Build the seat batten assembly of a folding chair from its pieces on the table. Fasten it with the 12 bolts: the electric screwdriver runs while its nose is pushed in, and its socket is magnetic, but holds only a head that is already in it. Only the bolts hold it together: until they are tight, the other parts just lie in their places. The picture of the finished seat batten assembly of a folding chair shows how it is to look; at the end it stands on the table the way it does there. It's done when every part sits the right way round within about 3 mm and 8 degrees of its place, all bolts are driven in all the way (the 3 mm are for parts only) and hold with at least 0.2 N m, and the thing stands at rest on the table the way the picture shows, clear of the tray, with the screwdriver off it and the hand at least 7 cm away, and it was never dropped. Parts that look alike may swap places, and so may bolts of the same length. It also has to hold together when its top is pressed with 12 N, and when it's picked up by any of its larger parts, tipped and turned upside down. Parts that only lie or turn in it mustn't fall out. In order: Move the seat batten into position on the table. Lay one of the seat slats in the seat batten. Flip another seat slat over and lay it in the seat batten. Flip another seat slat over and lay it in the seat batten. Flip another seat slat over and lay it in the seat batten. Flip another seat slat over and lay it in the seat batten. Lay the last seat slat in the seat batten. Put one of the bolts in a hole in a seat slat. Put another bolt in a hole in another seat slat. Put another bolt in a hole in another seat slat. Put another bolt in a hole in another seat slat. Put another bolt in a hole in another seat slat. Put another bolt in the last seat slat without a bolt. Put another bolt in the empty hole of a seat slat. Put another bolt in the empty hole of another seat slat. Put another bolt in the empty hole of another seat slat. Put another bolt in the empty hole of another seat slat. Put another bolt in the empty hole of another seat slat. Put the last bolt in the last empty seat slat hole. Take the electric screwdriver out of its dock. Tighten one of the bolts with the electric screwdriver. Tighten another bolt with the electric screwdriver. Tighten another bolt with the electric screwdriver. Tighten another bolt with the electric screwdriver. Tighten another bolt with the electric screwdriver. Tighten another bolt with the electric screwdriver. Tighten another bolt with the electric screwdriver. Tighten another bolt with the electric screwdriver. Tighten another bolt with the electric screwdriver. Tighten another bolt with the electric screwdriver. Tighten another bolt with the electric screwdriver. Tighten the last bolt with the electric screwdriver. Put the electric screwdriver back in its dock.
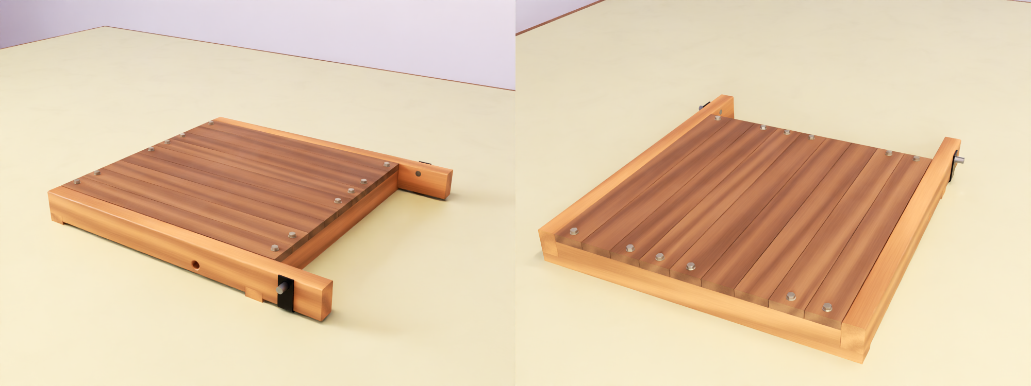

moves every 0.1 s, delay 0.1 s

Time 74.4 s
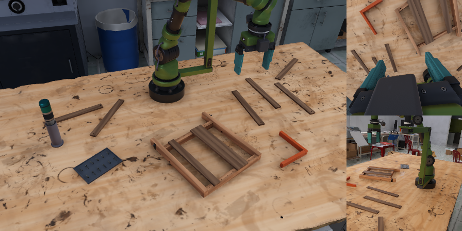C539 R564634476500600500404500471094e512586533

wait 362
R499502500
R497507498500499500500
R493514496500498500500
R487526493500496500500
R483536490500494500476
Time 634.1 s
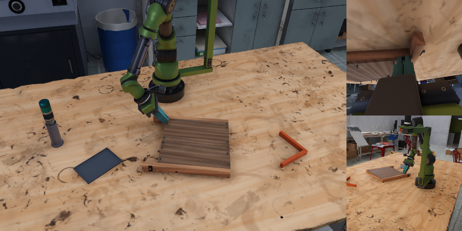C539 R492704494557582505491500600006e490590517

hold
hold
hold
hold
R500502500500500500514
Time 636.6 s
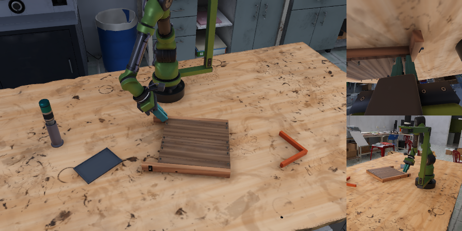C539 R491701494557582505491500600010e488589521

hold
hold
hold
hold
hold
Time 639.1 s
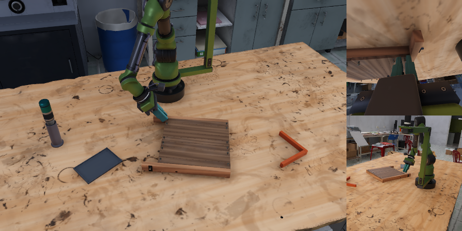C539 R491701494557582505491500600010e488589521

hold
hold
hold
hold
R499496499
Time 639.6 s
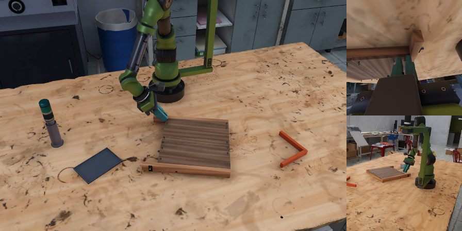C539 R491701494557582505491500600010e488589521

R496492499
R487487497498499502500
R476482493495498504500
R466479490493497505500
R459478488492496506540
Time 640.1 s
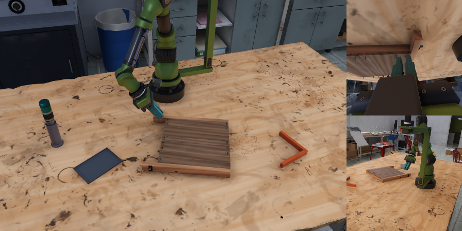C539 R485696493555584503489503599010e487586525

R456478488492495507540
R455479488492495508540
R454480488493494509536
R453481488493494509500
R453481489494494509500
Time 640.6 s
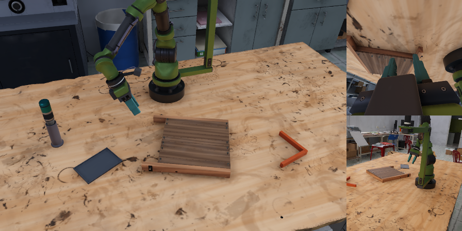C539 R461684487542590495479516596047e484585530

R454480489495493510500
R454480489496493511500
R453480489497493511500
R453479489498492510500
R453479489499492510500
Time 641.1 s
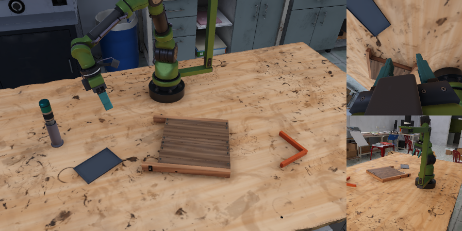C539 R435673481526596491463518591054e480587526

R454479489499493509500
R454480489500493509500
R454480490501492509500
R455480490502492508500
R456481490503494507500
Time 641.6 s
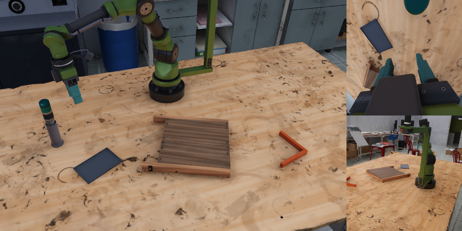C539 R410661475510599494448511584054e470593518

R458483490503494506500
R463487492502495505500
R470492493502496504500
R480498495501497503500
R490505497
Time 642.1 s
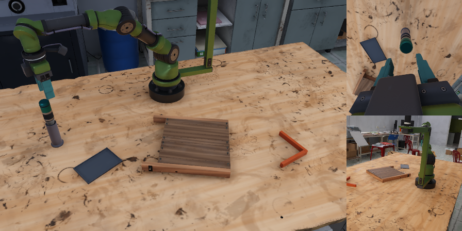C539 R389653471501600500438501579054e454607511

R497506499
hold
hold
hold
hold
hold
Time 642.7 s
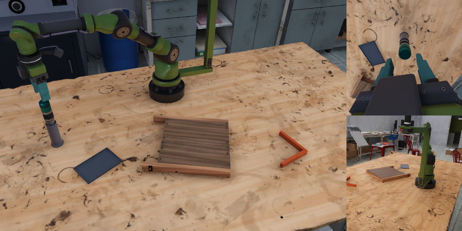C539 R386655470500600500438500578054e452608510

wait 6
R500500500500500500496
R499505500
R498511499
R498521499
R498530500501500500500
R499535500
R500536499
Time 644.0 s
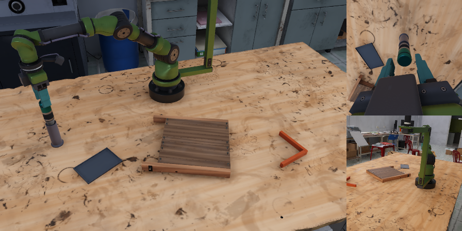C539 R386661470500600500438500578050e453609509

R500532500
R500527500
R500520500
R500513500
R500506500
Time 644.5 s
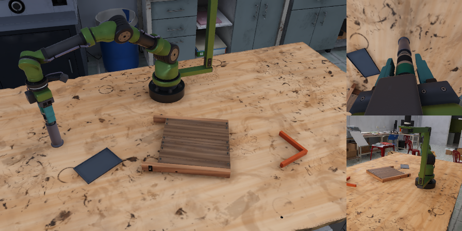C539 R385679470500600501438499578050e453611507

hold
hold
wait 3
R500501500
R500503500
R500504500
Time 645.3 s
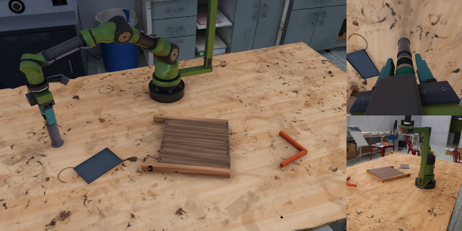C539 R385681470500600501438499578050e453611507

R500504500
R500503500
R500505500
hold
R501504501
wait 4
Re496498505
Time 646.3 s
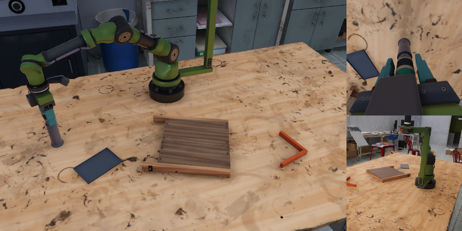C539 R386682470500600500438499578050e453612507

R500504501500500500460
R500504501500500500460
R500504501500500500460
R500504501500500500460
hold
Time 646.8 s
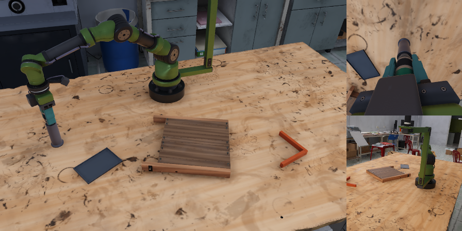C539 R385682470499600500438499578036e452611508

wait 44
R501504500
R501499500
R501492500
R501478499
R500465499
R499455500
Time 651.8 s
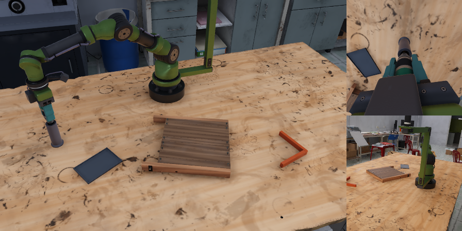C539 R386676470499600500437499578035e452610509

R500450500
R512455496500498500500e507494500
R528465491500496500500
R541478487500493500500
R549492486500490498500
